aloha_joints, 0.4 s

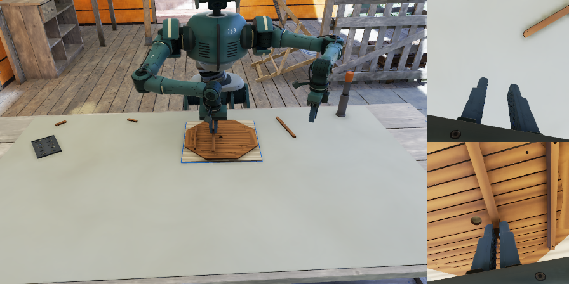R joints 73 20 -84 93 -94 94 -105, 404 -38 55, -21 1 -98, -6 -100 1, 7. L joints 86 62 -84 93 -91 93 -90, 478 359 143, -1 0 -100, -86 51 1, 28. Torso joints 333. Base. Camera 1610 -84 793, -83 3 -55, 5 100 -1
[1.506, 1.088, -1.474, 1.621, -1.595, 1.616, -1.568, 0.25, 1.270, 0.357, -1.472, 1.621, -1.647, 1.635, -1.826, 0.06, 0.333, 0.000, 0.000, 0.000]

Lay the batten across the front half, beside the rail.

[1.506, 1.088, -1.474, 1.621, -1.594, 1.616, -1.569, 0.25, 1.254, 0.351, -1.484, 1.606, -1.665, 1.615, -1.845, 0.00, 0.333, 0.000, 0.000, 0.000]
